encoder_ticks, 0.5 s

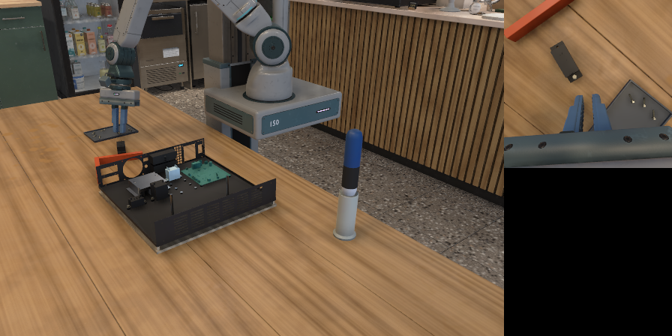R joints 120 39 -6 116 45 27 -120, -162 -414 802, 16 -21 -96, -71 -70 3, 12. Torso joints 500. Base. Camera 1146 -868 1304, -72 54 -43, 59 81 0
3411,2496,1977,3372,2556,2357,682,12,500,0,0,2048

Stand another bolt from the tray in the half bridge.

3126,2549,1686,3346,2486,2403,1168,12,500,0,0,2048
